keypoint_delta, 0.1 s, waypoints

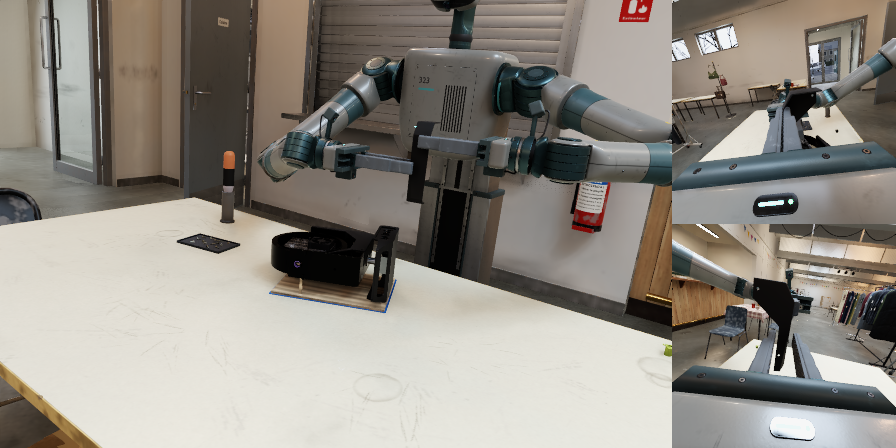R 163 158 1083, 89 0 -45, -45 -1 -89, 31. L 184 104 1065, -89 0 46, 46 1 89, 1. Base. Camera 475, 2 26 97, 100 -8 0

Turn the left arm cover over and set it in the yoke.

R500500499493499489507500515 L501500500497500495501501503 B500500500
